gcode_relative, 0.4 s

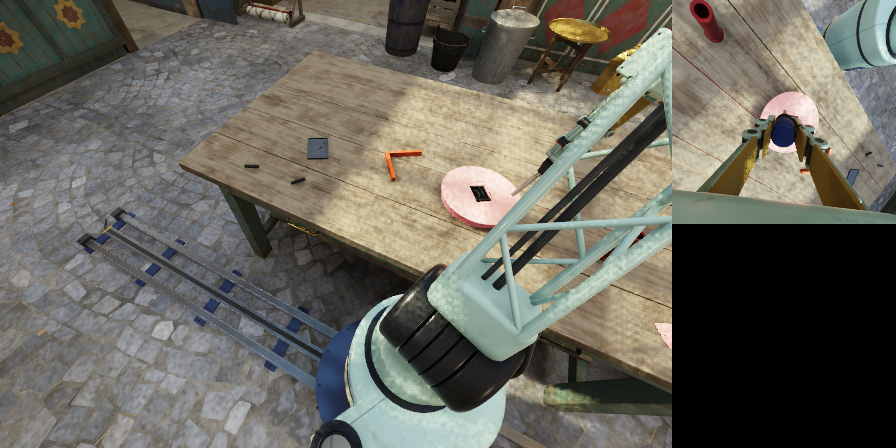R 187 -569 226, 11 31 -94, 33 88 33, 37. Base. Camera 41 174 663, 48 -29 -83, -51 -86 0

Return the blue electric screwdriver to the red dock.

G91 G1 X-74.6 Y-28.1 Z35.3 A-7.2 B2.5 C8.0 S27.3
